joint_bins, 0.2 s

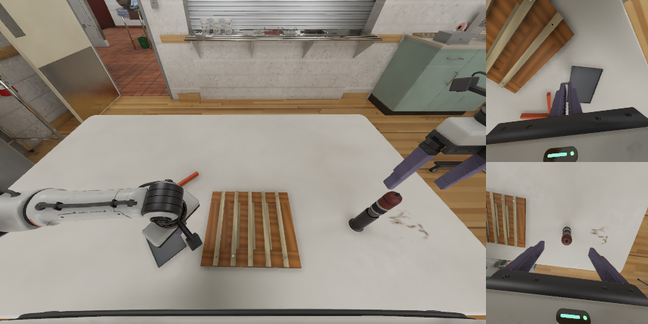R joints 72 81 -54 113 -86 107 -149, 369 -414 275, 0 0 -100, 0 -100 0, 114. L joints 62 44 -90 130 52 -100 -39, 335 198 71, 15 20 -97, -82 57 -1, 6. Torso joints 387. Base. Head 0 48. Camera 149 0 594, 67 0 -74, 0 -100 0

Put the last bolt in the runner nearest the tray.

128 128 128 128 128 128 128 227 119 136 146 126 152 148 142 0 128 128 128 128 128 128
